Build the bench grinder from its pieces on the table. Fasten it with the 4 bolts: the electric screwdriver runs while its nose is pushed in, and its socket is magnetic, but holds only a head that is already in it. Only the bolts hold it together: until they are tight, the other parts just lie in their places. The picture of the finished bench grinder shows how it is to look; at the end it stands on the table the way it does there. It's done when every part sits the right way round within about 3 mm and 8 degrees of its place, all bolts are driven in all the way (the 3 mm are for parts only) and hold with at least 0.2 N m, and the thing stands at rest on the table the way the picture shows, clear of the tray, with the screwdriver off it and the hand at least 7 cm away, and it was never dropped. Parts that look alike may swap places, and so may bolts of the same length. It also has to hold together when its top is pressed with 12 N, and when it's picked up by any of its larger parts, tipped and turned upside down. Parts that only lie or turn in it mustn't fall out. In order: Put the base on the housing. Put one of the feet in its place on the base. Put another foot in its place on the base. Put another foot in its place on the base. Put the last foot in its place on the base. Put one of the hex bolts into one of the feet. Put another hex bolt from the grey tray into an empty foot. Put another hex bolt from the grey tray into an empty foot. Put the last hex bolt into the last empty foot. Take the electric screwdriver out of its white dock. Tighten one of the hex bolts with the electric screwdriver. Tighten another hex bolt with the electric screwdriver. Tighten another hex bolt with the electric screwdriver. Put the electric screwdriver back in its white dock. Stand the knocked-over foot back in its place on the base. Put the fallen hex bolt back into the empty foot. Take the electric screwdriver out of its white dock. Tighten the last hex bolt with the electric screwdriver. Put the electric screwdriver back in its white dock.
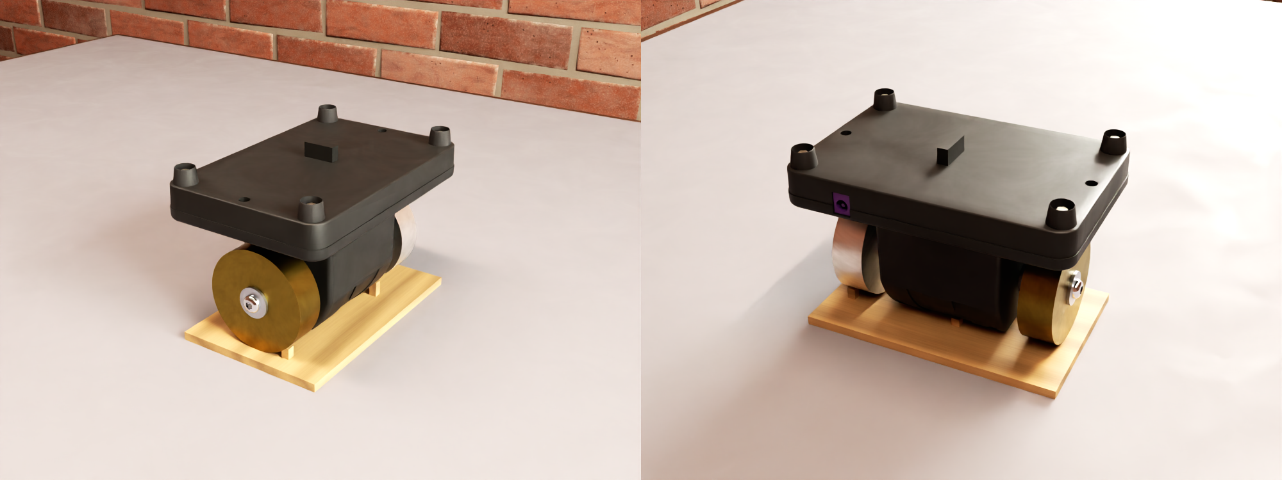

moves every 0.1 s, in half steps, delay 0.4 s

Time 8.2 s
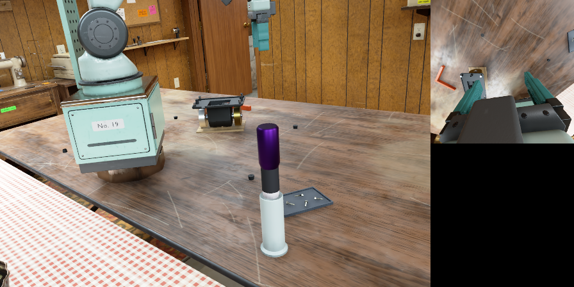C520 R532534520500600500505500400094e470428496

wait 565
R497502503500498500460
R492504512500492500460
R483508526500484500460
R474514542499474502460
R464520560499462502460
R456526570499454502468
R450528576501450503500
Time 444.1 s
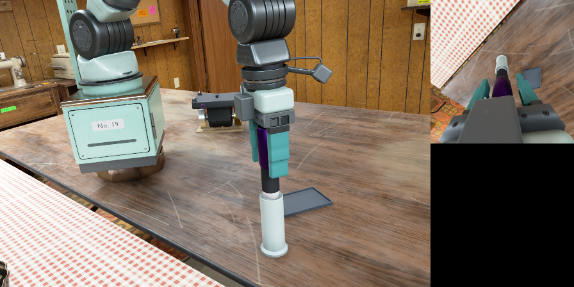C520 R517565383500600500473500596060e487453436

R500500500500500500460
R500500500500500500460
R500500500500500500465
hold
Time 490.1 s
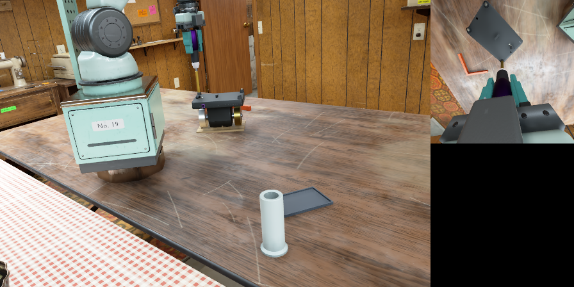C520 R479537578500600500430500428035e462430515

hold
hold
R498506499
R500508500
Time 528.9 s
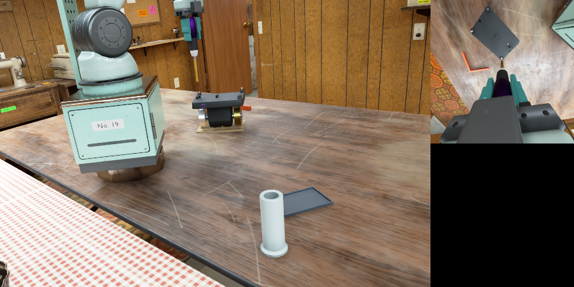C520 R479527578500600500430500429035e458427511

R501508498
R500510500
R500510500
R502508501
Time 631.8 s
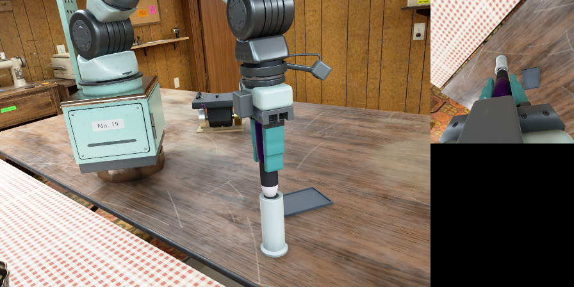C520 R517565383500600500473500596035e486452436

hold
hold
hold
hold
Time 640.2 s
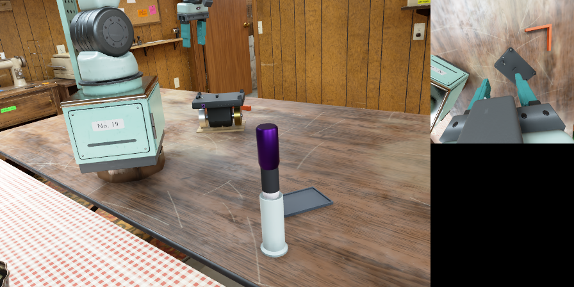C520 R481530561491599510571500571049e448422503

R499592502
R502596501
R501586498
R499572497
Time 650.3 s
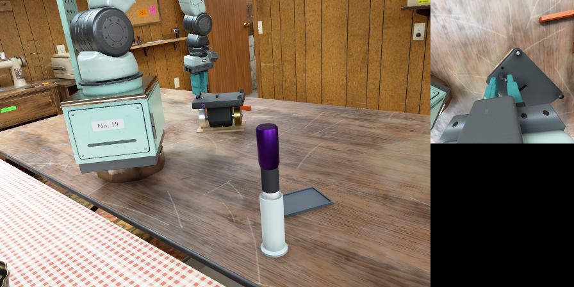C520 R481571562491599509571500571023e469439526

R500512500
R501508498
R499504496
R500500494
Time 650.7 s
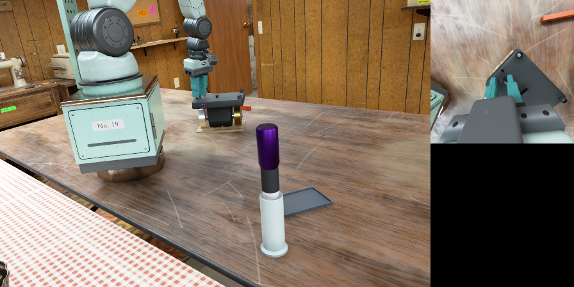C520 R480574562491599509571500571023e470441528

R502500494
R502500492
R501500492
R502500494
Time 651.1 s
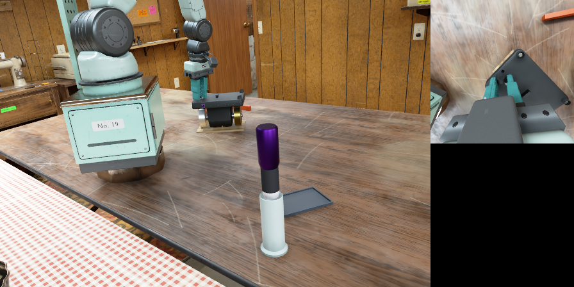C520 R480575562491599509571500571023e471442529

R503500497
hold
R502500501
R503500503
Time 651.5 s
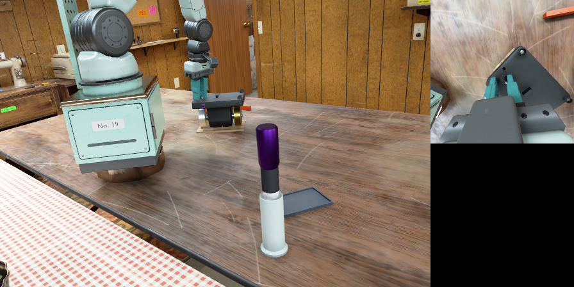C520 R480575560491599509571500571023e472441528

hold
hold
hold
hold
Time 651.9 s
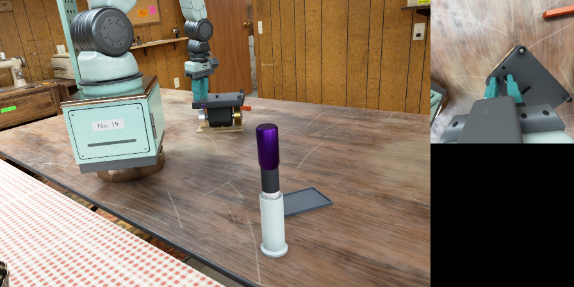C520 R481575560491599509571500571023e472441527

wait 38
R500500500500500500487
hold
hold
hold
hold
hold
R500500500500500500496
R500500500500500500505
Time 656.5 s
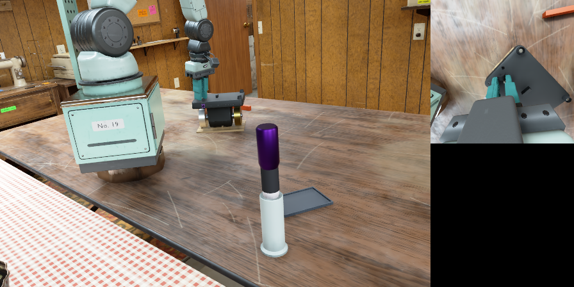C520 R481575560491599509571500571017e472442527

hold
hold
hold
hold
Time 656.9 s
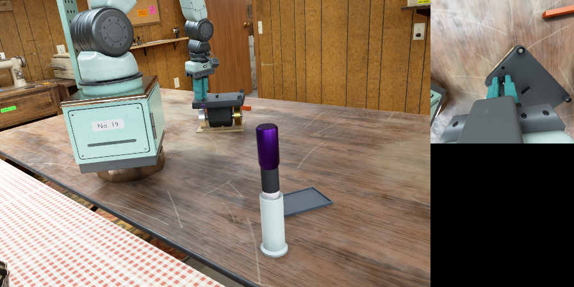C520 R481575560491599509571500571015e472442527

hold
hold
hold
hold
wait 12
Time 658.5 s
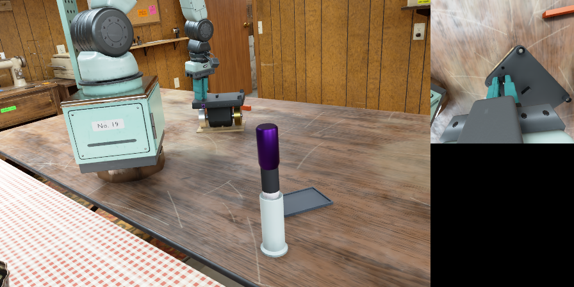C520 R481575560491599509571500571014e472442527

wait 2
R498500499
R497500501
R496500505
R496500505
R494498504
R494496504
R494490504
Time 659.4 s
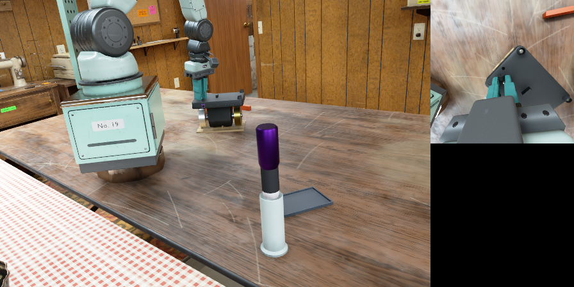C520 R481575561491599509571500571014e472442528

R497486503
R499488502
R498494499
R498498499
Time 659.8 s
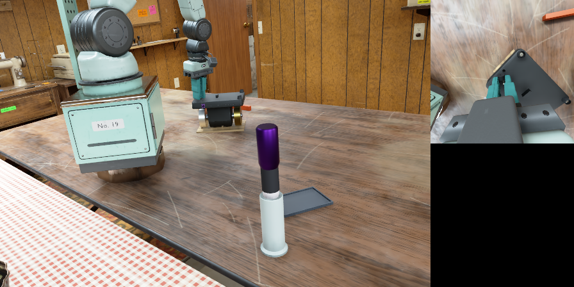C520 R480575562491599509571500571014e471441528

hold
hold
hold
hold
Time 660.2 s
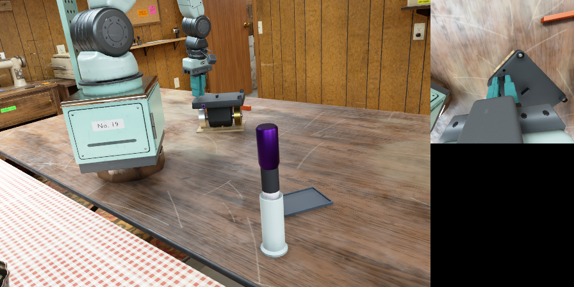C520 R479573562491599509571500571014e469440527

hold
hold
hold
hold
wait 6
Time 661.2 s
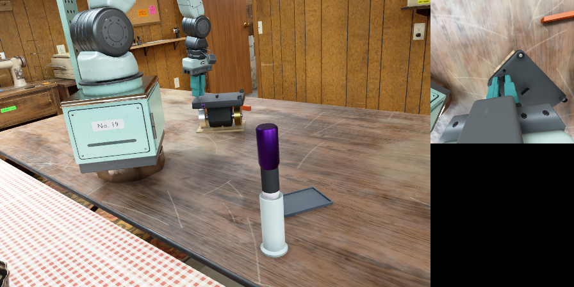C520 R479573562491599509571500571014e469440527

hold
hold
hold
hold
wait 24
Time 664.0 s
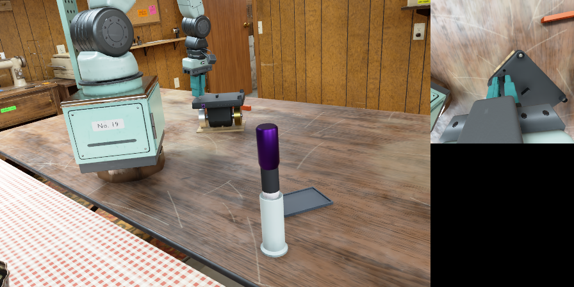C520 R479573562491599509571500571014e469440527

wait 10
R502500501
R502502501
R500506500
R499508502
R497508501
R497506501
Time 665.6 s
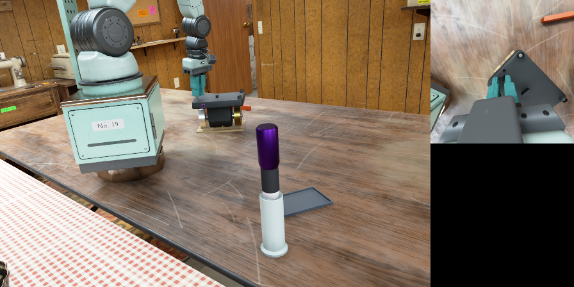C520 R479573562491599509571500571014e469440527

R497506501
R497506503
R496504505
R496502507
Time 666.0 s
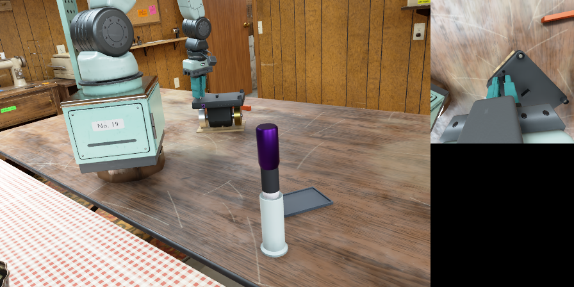C520 R479574562491599509571500571014e470441528

R496500505
R497498503
hold
hold
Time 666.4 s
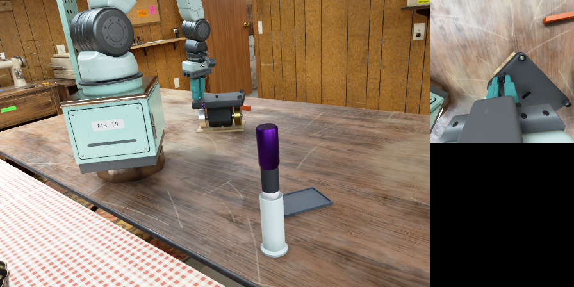C520 R479575563491599509571500571014e470442529

hold
hold
hold
hold
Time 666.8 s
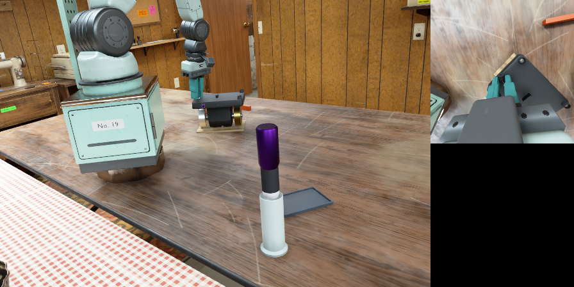C520 R478575564491599509571500571014e470442530

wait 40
Re513502492
Re522502484
Re524504485
Re521504486
Re521504486
R500496500
R500492500
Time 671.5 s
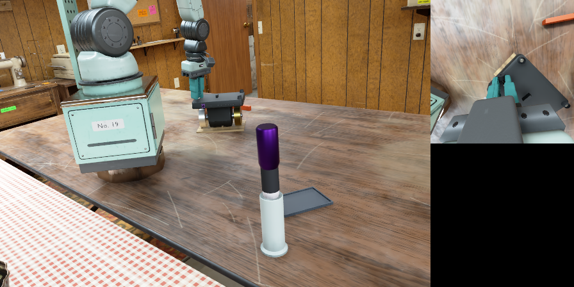C520 R478575564491599509571500571014e472442528

R499484502
R499474502
R498458499497498497500
R499442497490498491500
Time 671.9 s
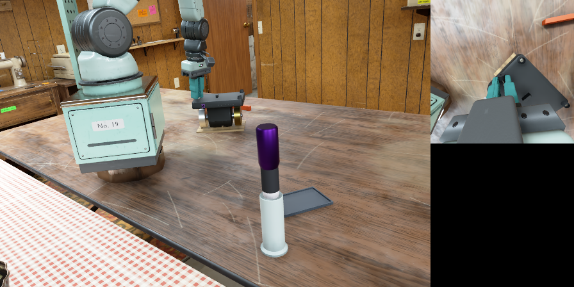C520 R478575564491599509571500571014e476442525

R502424494483496482500e425454484
R502410492476492476500
R503404490473492472500
R503404490472492470500
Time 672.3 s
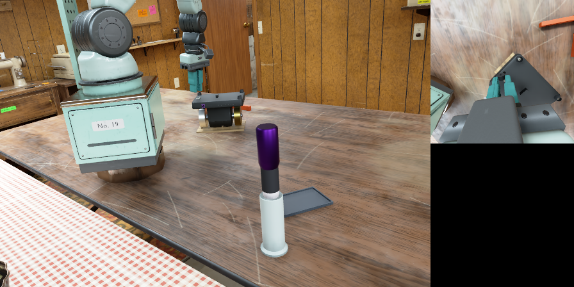C520 R478567564493599508570500571014e472438522

R502416492471490467500
R502432492467490464500
R501448492466490462500
R499464489467490460500
